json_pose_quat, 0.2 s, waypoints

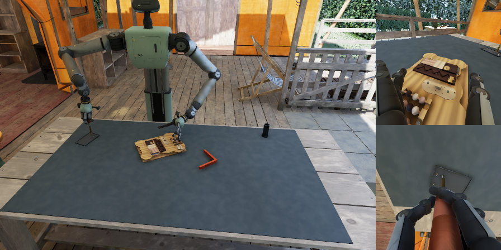R 395 -402 140, -6 -11 -99, 100 6 -7, 25, tips 0 -12 142, 23 -9 143, 0 30 148, -23 -3 145. L 420 161 94, 74 -64 -21, -65 -76 0, 126, tips 0 76 145, 23 -102 130, 0 -74 147, -23 -102 129. Base. Camera 1806 425 987, -85 -7 -52, -8 100 0
{"right": {"position": [0.395, -0.402, 0.140], "rotation": [0.015, 0.683, 0.728, -0.059], "gripper": 0.025, "thumb": [0.000, -0.012, 0.142], "index": [0.023, -0.009, 0.143], "middle": [0.000, 0.030, 0.148], "ring": [-0.023, -0.003, 0.145]}, "left": {"position": [0.420, 0.161, 0.094], "rotation": [0.218, 0.729, -0.270, 0.591], "gripper": 0.126, "thumb": [0.000, 0.076, 0.145], "index": [0.023, -0.102, 0.130], "middle": [0.000, -0.074, 0.147], "ring": [-0.023, -0.102, 0.129]}, "base": [0.000, 0.000, 0.000]}

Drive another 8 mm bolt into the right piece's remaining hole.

{"right": {"position": [0.396, -0.396, 0.132], "rotation": [0.016, 0.683, 0.728, -0.058], "gripper": 0.010, "thumb": [0.000, 0.010, 0.129], "middle": [0.000, -0.003, 0.135], "ring": [-0.023, -0.005, 0.144]}, "left": {"rotation": [0.218, 0.728, -0.269, 0.591], "index": [0.023, -0.103, 0.128]}}
